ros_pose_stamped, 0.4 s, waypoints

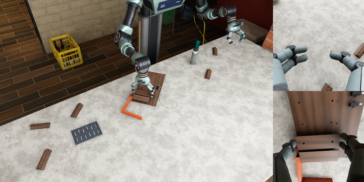R 491 -470 28, 0 3 -100, 76 65 2, 104, tips 0 -62 145, 12 59 147, -12 59 147. L 546 291 162, 69 -12 -71, -17 -99 0, 47, tips 0 33 130, 12 -31 131, -12 -32 131. Base. Camera 1258 -1000 964, -60 38 -70, 53 85 0
right_pose: {position: {x: 0.4908, y: -0.4702, z: 0.0276}, orientation: {x: -0.416, y: -0.909, z: -0.016, w: 0.007}}
right_gripper: {position: 0.1038}
right_thumb: {thumb_x: 0.0000, thumb_y: -0.0620, thumb_z: 0.1454}
right_index: {index_x: 0.0115, index_y: 0.0591, index_z: 0.1468}
right_middle: {middle_x: -0.0115, middle_y: 0.0587, middle_z: 0.1466}
left_pose: {position: {x: 0.5464, y: 0.2909, z: 0.1619}, orientation: {x: 0.922, y: -0.080, z: 0.379, w: 0.032}}
left_gripper: {position: 0.0474}
left_thumb: {thumb_x: 0.0000, thumb_y: 0.0330, thumb_z: 0.1300}
left_index: {index_x: 0.0115, index_y: -0.0314, index_z: 0.1306}
left_middle: {middle_x: -0.0115, middle_y: -0.0316, middle_z: 0.1308}
base: {forward: 0.0000, left: 0.0000, turn_left: 0.000}

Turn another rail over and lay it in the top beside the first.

right_pose: {position: {x: 0.4912, y: -0.4708, z: 0.0421}, orientation: {x: -0.416, y: -0.909, z: -0.009, w: 0.008}}
right_gripper: {position: 0.1116}
right_thumb: {thumb_x: 0.0000, thumb_y: -0.0647, thumb_z: 0.1453}
right_index: {index_x: 0.0115, index_y: 0.0636, index_z: 0.1467}
right_middle: {middle_x: -0.0115, middle_y: 0.0641, middle_z: 0.1465}
left_pose: {position: {x: 0.5461, y: 0.2907, z: 0.1617}, orientation: {x: 0.922, y: -0.080, z: 0.379, w: 0.032}}
left_gripper: {position: 0.0478}
left_thumb: {thumb_x: 0.0000, thumb_y: 0.0329, thumb_z: 0.1300}
left_index: {index_x: 0.0115, index_y: -0.0322, index_z: 0.1306}
left_middle: {middle_x: -0.0115, middle_y: -0.0323, middle_z: 0.1306}
base: {forward: 0.0000, left: -0.0005, turn_left: 0.000}
